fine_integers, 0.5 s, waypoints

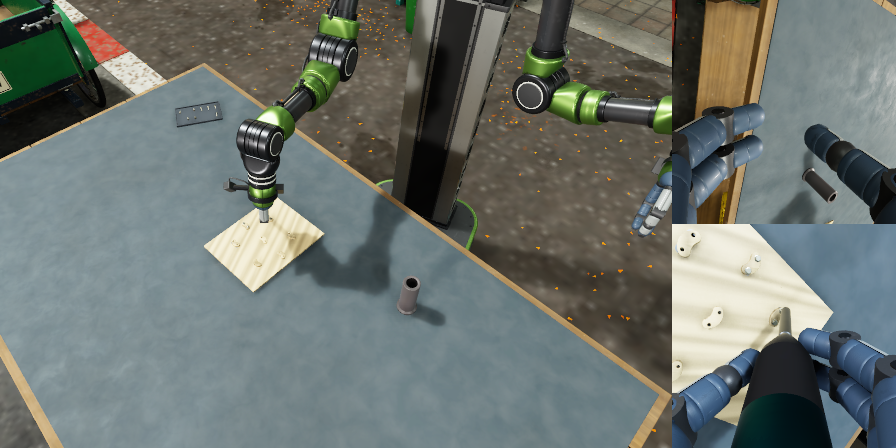R 587 -245 124, -34 -29 -90, -79 -43 44, 22, tips 0 -22 145, 12 18 146, -12 17 146. L 402 542 256, 54 -8 -84, 82 -15 55, 26, tips 0 22 146, 12 -21 147, -12 -21 147. Base. Camera 1194 251 992, -56 -28 -78, -44 90 0
58718,-24469,12445,23360,-13485,-2061,2197,0,-2155,14491,1151,1765,14639,-1152,1740,14640,40171,54233,25645,20418,17048,5261,2583,0,2214,14565,1152,-2087,14684,-1151,-2071,14666,0,0,0

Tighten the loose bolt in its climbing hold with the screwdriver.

55397,-26326,14045,27056,-15656,119,738,0,136,13543,1152,51,13972,-1151,-49,13854,40059,54208,25687,20408,17040,5273,2526,0,2130,14582,1152,-2020,14676,-1151,-2073,14660,-21,-57,1
